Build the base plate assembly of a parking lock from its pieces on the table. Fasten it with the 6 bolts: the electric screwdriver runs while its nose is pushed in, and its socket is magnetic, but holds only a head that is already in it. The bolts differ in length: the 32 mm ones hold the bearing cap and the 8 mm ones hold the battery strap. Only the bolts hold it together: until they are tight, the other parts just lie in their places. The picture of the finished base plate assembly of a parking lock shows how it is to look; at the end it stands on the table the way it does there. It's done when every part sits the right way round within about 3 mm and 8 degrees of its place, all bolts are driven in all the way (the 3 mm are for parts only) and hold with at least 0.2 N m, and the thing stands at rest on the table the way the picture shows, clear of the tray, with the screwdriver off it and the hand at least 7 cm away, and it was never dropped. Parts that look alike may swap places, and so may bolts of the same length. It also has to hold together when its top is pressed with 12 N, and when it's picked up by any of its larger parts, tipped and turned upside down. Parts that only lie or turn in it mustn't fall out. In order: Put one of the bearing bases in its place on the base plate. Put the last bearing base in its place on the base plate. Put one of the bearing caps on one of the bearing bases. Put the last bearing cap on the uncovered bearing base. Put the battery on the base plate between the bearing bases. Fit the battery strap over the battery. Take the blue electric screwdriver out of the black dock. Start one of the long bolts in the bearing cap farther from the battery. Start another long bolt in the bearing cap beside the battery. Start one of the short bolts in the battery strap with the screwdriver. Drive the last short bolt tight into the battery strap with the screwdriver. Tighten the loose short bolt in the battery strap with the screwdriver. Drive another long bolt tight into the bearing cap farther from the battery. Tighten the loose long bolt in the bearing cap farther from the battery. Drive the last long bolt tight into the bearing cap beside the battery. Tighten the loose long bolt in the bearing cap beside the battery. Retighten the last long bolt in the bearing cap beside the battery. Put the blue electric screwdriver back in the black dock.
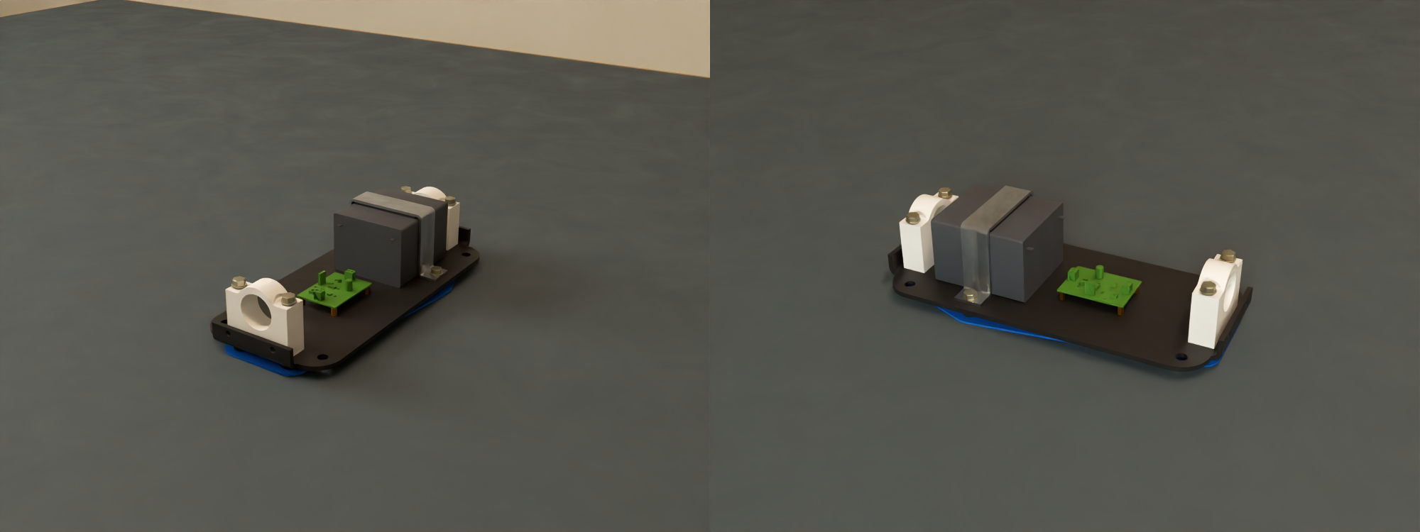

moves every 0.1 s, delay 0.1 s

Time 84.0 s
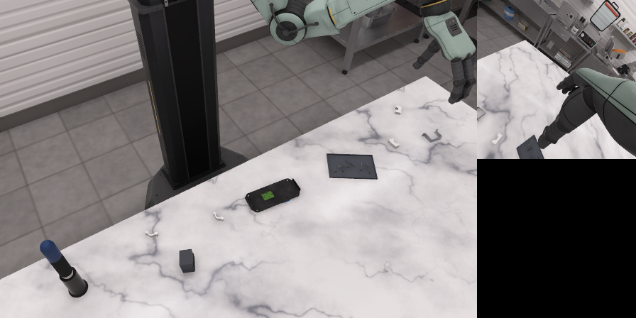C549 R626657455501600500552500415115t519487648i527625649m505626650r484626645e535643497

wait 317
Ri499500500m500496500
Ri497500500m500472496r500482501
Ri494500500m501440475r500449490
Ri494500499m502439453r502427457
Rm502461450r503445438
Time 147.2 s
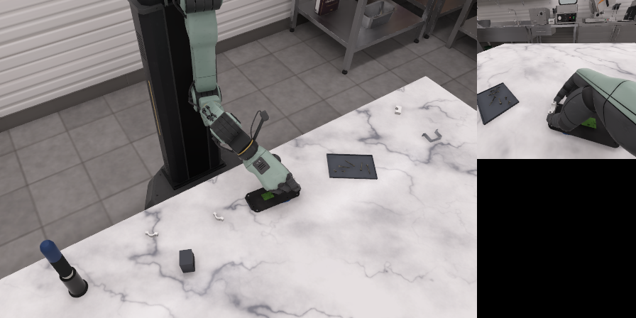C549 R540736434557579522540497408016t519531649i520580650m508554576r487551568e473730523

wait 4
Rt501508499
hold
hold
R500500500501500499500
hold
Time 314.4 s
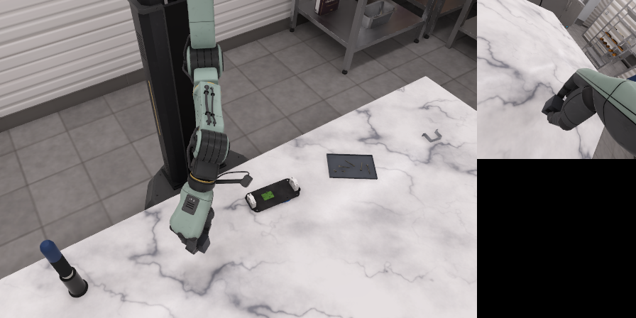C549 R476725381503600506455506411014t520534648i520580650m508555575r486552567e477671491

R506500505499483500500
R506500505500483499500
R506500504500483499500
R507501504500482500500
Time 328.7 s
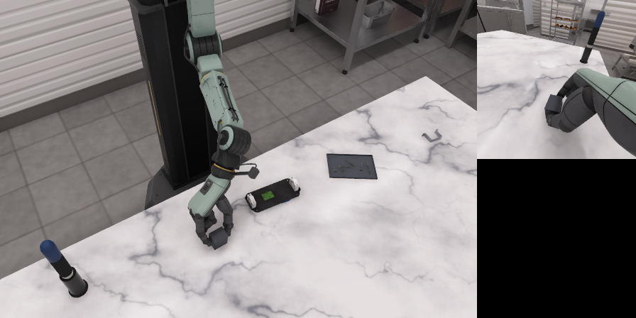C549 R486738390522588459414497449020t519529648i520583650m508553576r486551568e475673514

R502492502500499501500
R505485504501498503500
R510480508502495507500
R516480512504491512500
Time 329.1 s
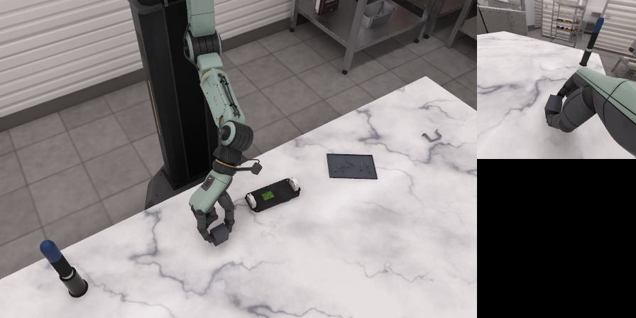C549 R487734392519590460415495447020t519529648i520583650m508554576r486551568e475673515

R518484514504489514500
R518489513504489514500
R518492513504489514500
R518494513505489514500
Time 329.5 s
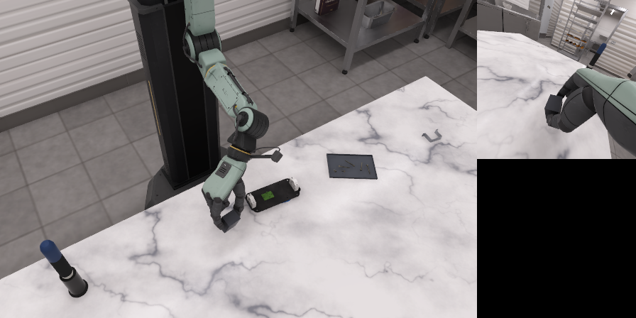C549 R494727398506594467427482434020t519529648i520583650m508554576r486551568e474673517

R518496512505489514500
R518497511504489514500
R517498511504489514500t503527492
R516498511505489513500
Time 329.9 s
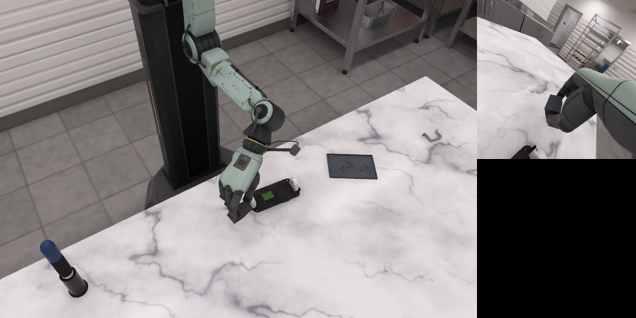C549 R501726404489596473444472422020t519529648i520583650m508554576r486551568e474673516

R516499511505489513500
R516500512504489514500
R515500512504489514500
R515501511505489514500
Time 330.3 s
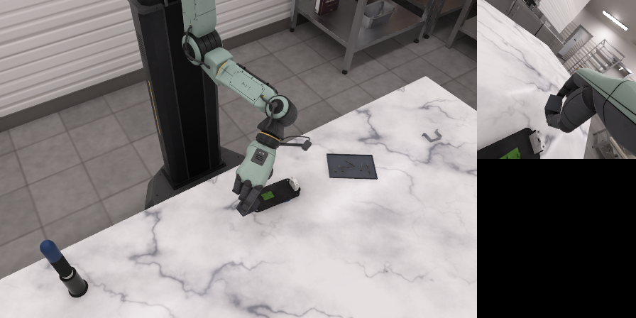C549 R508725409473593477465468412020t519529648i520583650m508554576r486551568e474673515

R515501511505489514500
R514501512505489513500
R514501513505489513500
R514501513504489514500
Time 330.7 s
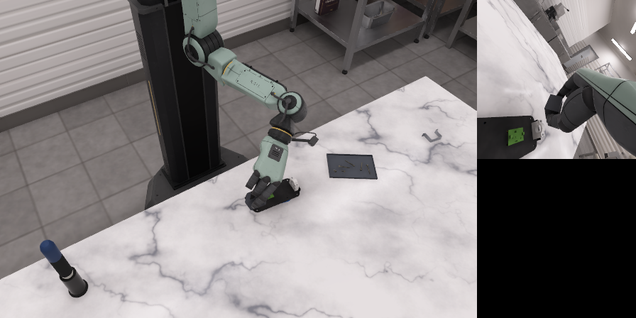C549 R513725414457587477487469406020t519529648i520583650m508554576r486551568e475673514

R516501513504489514500
R516501513504490514500
R517501513505490514500
R517502513505489514500
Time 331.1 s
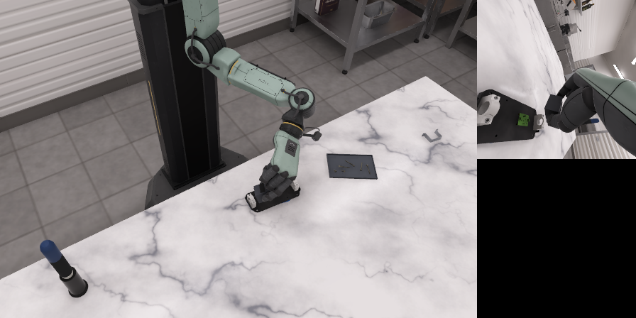C549 R520725420443578474509474404020t519529648i520583650m508554576r486551568e476673513

R517504514504489513500
R517506515505489513500
R518506516505489514500
R519508517504490514500
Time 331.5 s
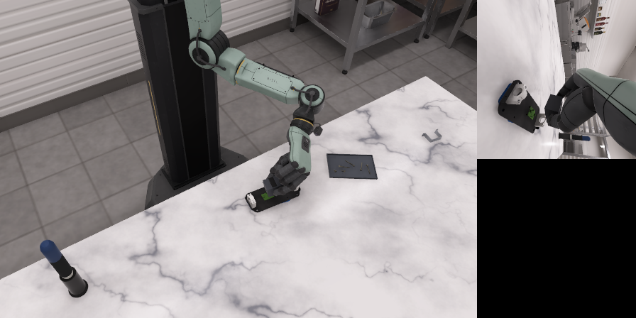C549 R528727427431565467533487406020t520529648i520583650m508554576r486551568e480673511

R519513516504491513500
R516517514504492511500
R510517508503495506500
R503515503
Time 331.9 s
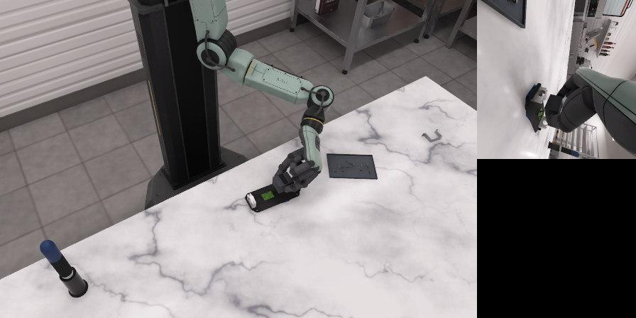C549 R535732432425555462544497410020t520529648i520583650m508554576r486551568e485673510

R500508501
hold
R500500500
hold
hold
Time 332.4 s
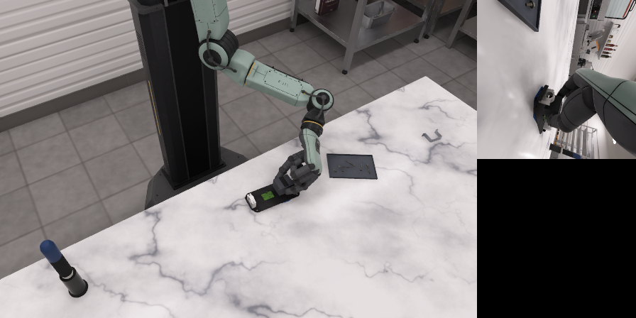C549 R535735432426555462545498410020t520529648i520583650m508554576r486551568e486673509

hold
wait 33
R500501500
R500504501500501499500
R500506501
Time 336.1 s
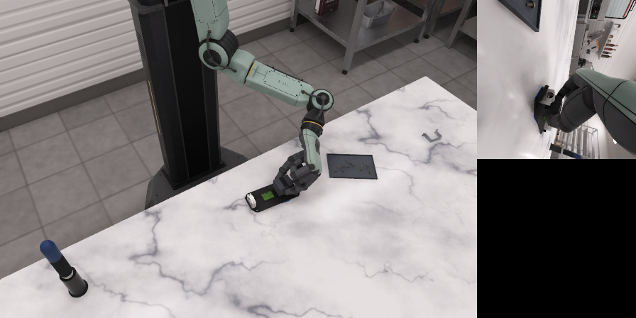C549 R535736432426555462544498410020t520529648i520583650m508554576r486551568e486673509

R500507500
R500506500
R500503500
R500502500
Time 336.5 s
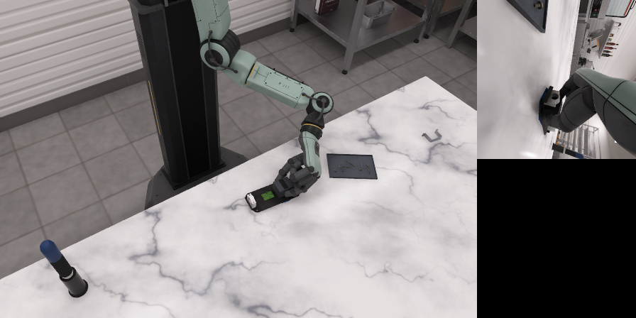C549 R535738432426556463544498410020t520529648i520583650m508554576r486551568e487673509

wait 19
Rt502522495i503478494
Rt501508498i501491498
Rt500499500i500501500
hold
hold
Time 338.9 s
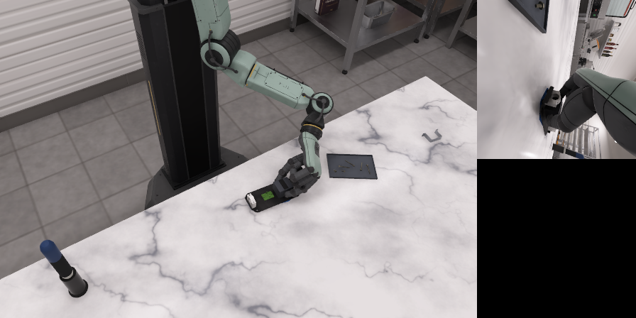C549 R535739432426556463544498410022t519528648i520584650m508554576r486551568e488673509

Rt501500500i500501500
Rt500498500i500502500
Rt500494500i500506500m500499503r500499503
Rt500493500i500506500m500500507r500499506
Rt500496500i500504500m500500507r500499506
Rm500500507r500499507
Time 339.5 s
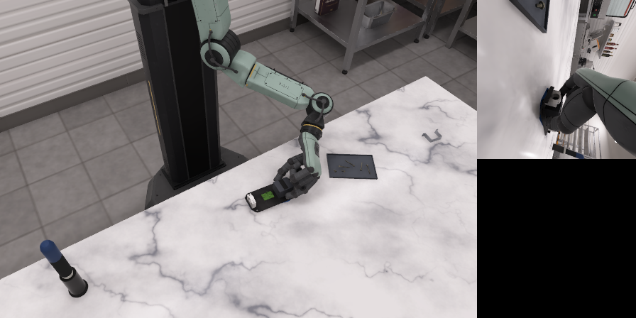C549 R535739432426556463544498410030t519522648i520590650m508553579r487550570e488673509

Rm500499506r500499506
Rm500499505r500499505
Rm500500503
Rm500500502
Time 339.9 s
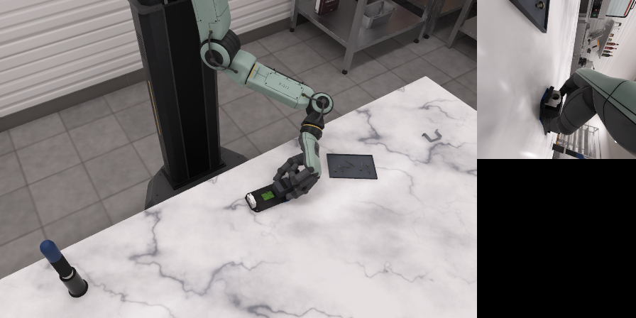C549 R535739432426556463544498410032t519521648i520591650m508552588r487549578e488673509

hold
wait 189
R501498500
R503491501
R508483504501499500500
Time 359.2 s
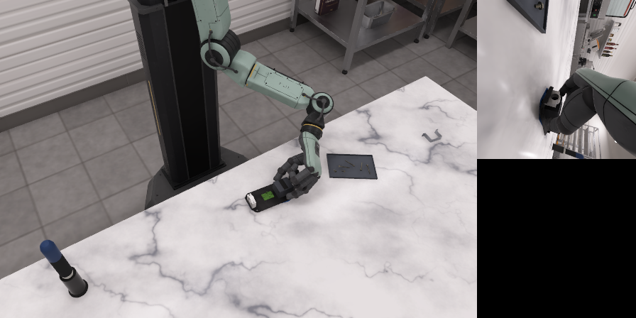C549 R535738432426556463544498410032t519521648i520592650m508552590r487549579e488673509

R518476509501496500500
R527473514500493500500
R534476517500491500500
R539481519501489500500t500498500i500502500
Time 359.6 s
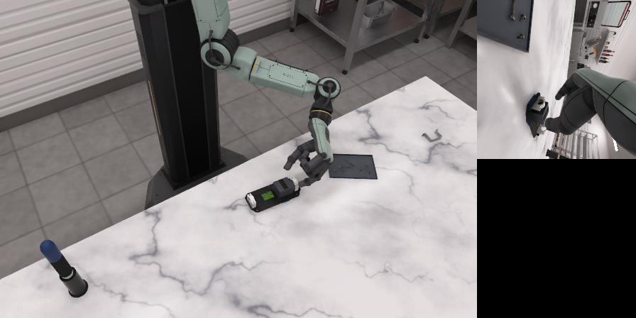C549 R544728437429556457551498414032t519521648i520592650m508552590r487549579e487673510

R542485521501487500500t500496500i500503500
R542487521501486500500i500503500
R542490520501485500500
R542491519501484499500
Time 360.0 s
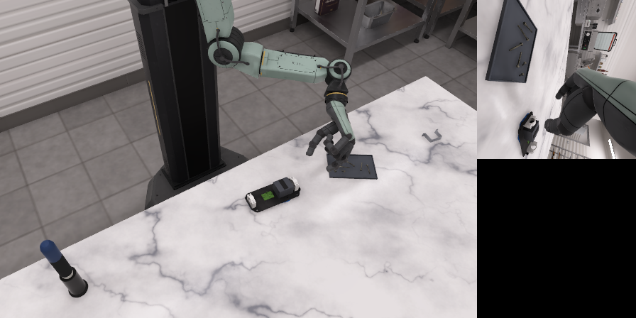C549 R563721445439557444567499426036t519517648i520594650m508552590r487549579e492672511

R542491519501484499500
R542491519501483499500
R541492519501482499500
R540492519501482499500
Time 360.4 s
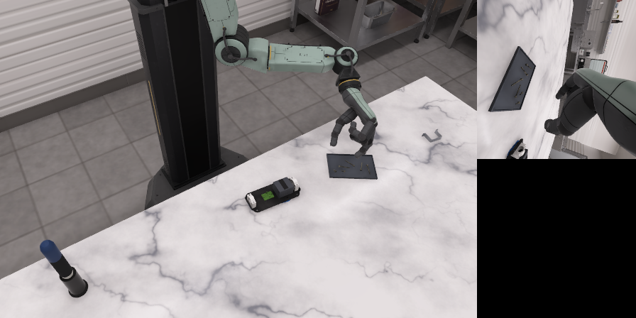C549 R583717453455557431584499445037t519517648i520595650m508552590r487549579e496671512

R540492518502482499500
R540492518502482499500
R540492518501482499500
R540492519501482499500
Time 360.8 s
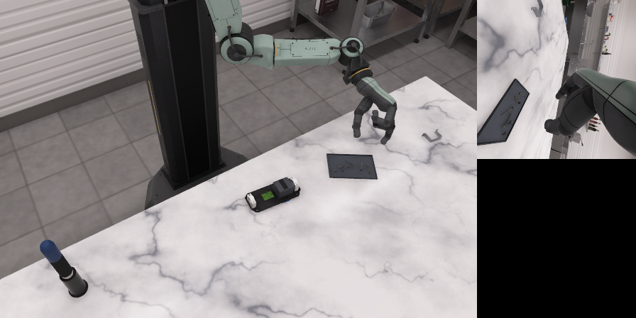C549 R601714461475559423595500469037t519517648i520595650m508552590r487549579e500670513

R541492518501482499500
R542492518502482499500
R542492518502483499500
R542492518502483499500
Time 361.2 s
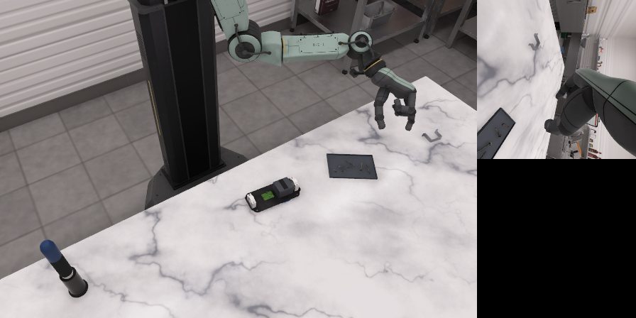C549 R620710469496560420600500495037t519517648i520595650m508552590r487549579e505669514

R542492518502483499500
R542492517501484499500
R543492516501485499500
R543493516502486499500
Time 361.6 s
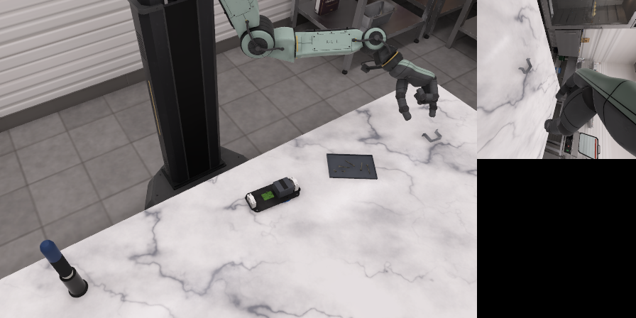C549 R640706477516560422598499519037t519517648i520595650m508552590r487549579e515665514

R543493516502488499500
R541495516501490499500
R534496514501492500500
R525498510501495500500
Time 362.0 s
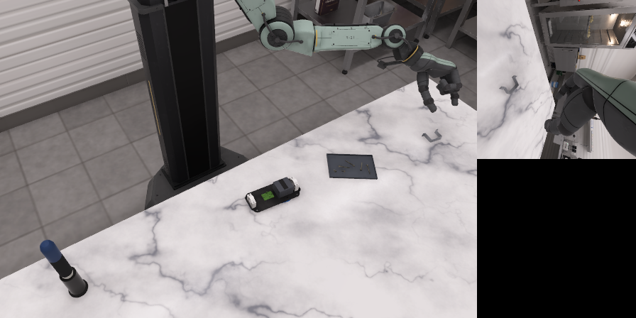C549 R659704484528561426594498535037t519517648i520595650m508552590r487549579e528659514

R516502506502497499500
R509505503
R504504501
R500502501500500500500
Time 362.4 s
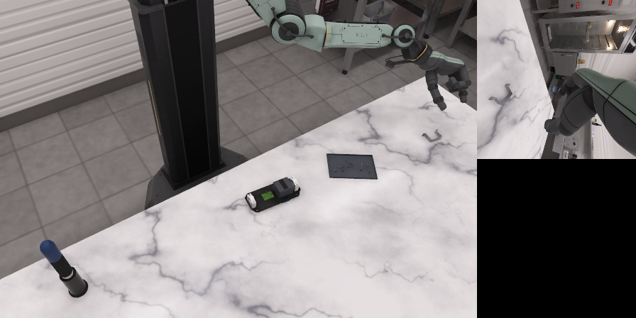C549 R665705487531562428593498538037t519517648i520595650m508552590r487549579e536654514

R499500500
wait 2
R500500500
hold
R500504500e500504500
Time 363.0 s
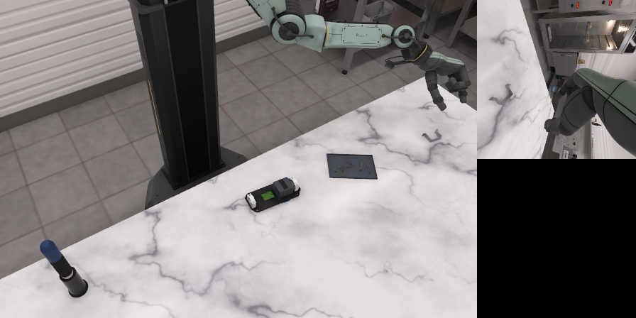C549 R665705487531562428593498538037t519517648i520595650m508552590r487549579e536654514

R500511500e500511500
R500518500e500519500
R500523500e500524500
R500528500e500529500
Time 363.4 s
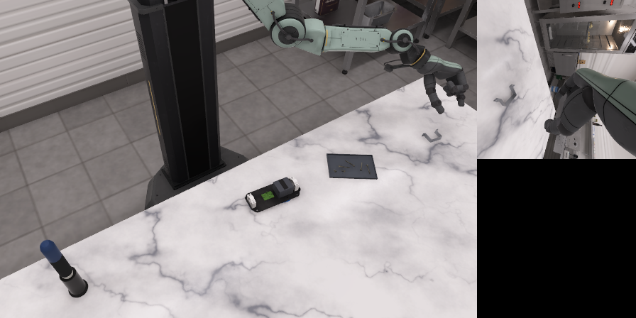C549 R665710487531562428593498538037t519517648i520595650m508552590r487549579e536658514

R500531500e500533500
R500531500e500537500
R501530500e500540500
R501528500e500542500
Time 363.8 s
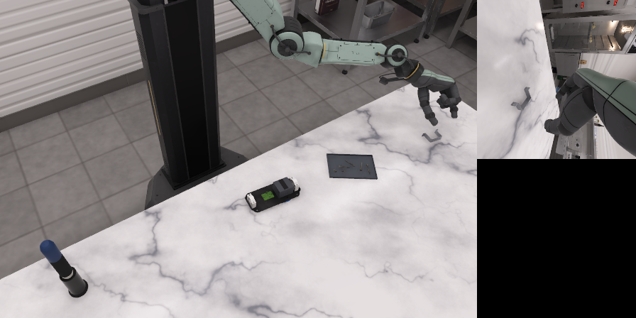C549 R665723487531562428592497538037t519517648i520595650m508552590r487549579e536668514

R501525500e499542500
R501519500e499538500
R502511500e499531500
R501504500e500521500
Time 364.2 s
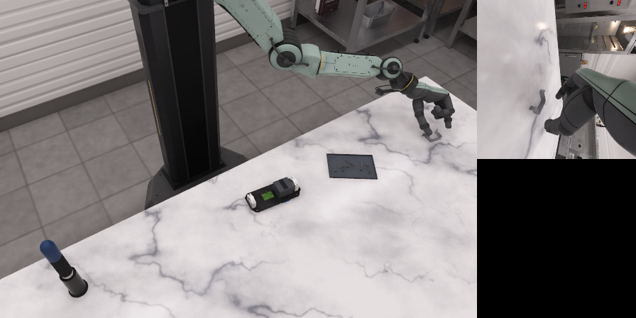C549 R665734487532562428592497538037t519517648i520595650m508552590r487549579e536678514

hold
R500500500
hold
hold
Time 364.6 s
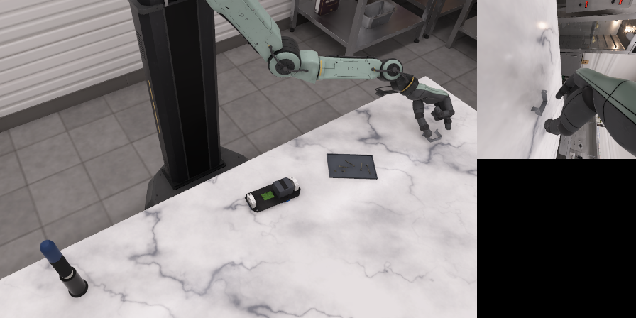C549 R665734487531562428593498538037t519517648i520595650m508552590r487549579e536683514

hold
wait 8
R500501500
R499506500
R499511500
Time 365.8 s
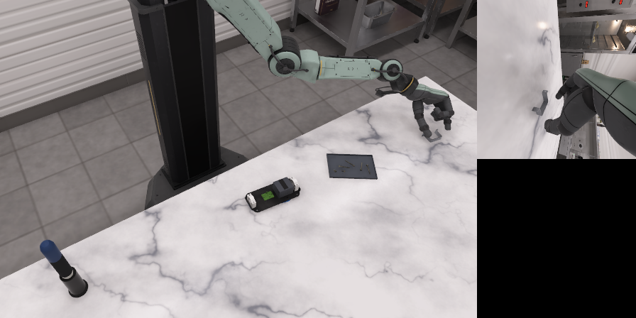C549 R665735487531562428593498538037t519517648i520595650m508552590r487549579e536683514

R499512500
R500511500
R500509500
R500506500
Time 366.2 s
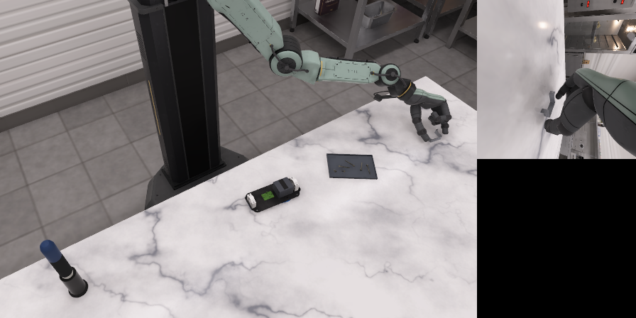C549 R665740487531562428593498538037t519517648i520595650m508552590r487549579e537683514

R500503500
R500501500
hold
Rt501503500i500498500
Rt501506500i500495500
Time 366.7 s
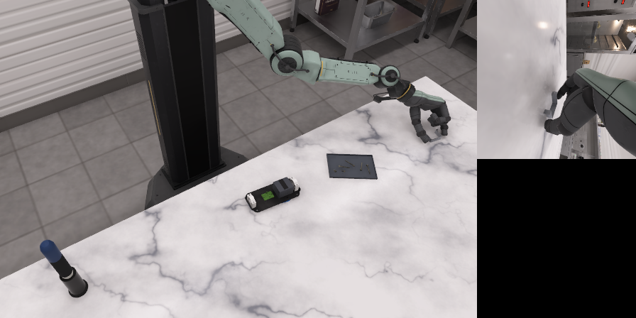C549 R665741487531562428593498538037t519517648i520595650m508552590r487549579e537682514

Rt500509500i500492500
Rt499511500i500490500
Rt500502500i500497500
Rt500502500i500496499m500500499r500500499
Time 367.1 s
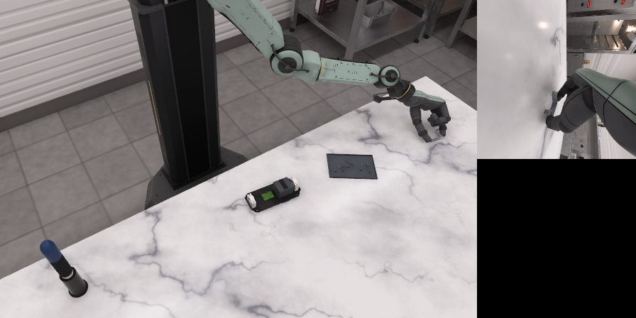C549 R665742487531562428593498538024t519526649i520587650m508552590r487549579e537682514

Rt501506499i501491498m500500496r500500497
Rt501511498i502488498r500500496
Rt501511498m500500496
Rt501513498i501489498m500500496r500500497
